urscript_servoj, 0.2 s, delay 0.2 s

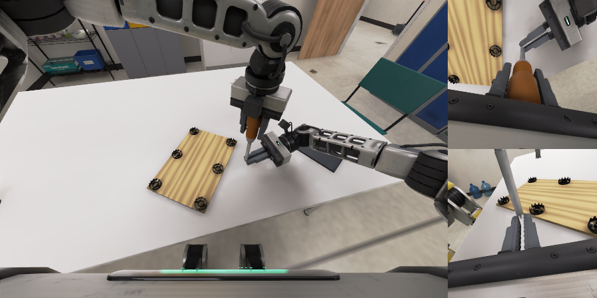R joints 55 42 -86 74 -24 72 -113, 394 -84 62, -34 92 -20, 94 34 0, 7. L joints 113 -1 -107 87 -65 75 52, 389 -73 203, 0 0 -100, -48 -88 0, 37. Torso joints 372. Base. Head 0 52. Camera 115 0 478, 62 0 -79, 0 -100 0
servoj([0.9658, 0.7382, -1.5027, 1.2862, -0.4227, 1.2533, -1.9748]) # right
rq_move(238) # right
servoj([1.9758, -0.0116, -1.8727, 1.5144, -1.1307, 1.3169, 0.9015]) # left
rq_move(170) # left
set_torso([0.372])
set_base([0.000, 0.000, 0.0000])
set_head([-0.0016, 0.9080])

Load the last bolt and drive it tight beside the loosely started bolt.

servoj([1.0208, 0.7886, -1.5088, 1.3549, -0.4860, 1.2227, -1.9543]) # right
rq_move(235) # right
servoj([2.0178, 0.0793, -1.8576, 1.6127, -1.1194, 1.3319, 0.9130]) # left
rq_move(193) # left
set_head([-0.0003, 0.9060])
